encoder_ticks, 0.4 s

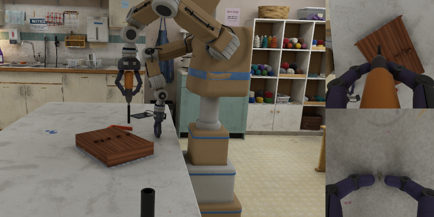R joints 78 -4 -128 98 -54 -21 -89, 266 -82 -1, 7 1 -100, 16 -99 0, 14, tips 0 -16 130, 0 15 131. L joints 125 25 -120 103 -68 26 -5, 401 222 296, 1 -3 -100, 99 17 1, 23, tips 0 19 145, 0 -21 145. Torso joints 548. Base. Camera 333 1414 506, -6 -97 -23, -100 6 3
2937,2006,588,3159,1434,1804,1034,14,0,-16,130,0,15,131,3473,2338,682,3219,1278,2349,1989,23,0,19,145,0,-21,145,548,0,0,2048

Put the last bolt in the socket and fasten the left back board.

2932,2004,585,3151,1438,1803,1030,1,0,-9,130,0,7,130,3474,2335,682,3215,1276,2353,1987,8,0,-9,131,0,19,123,548,0,0,2048
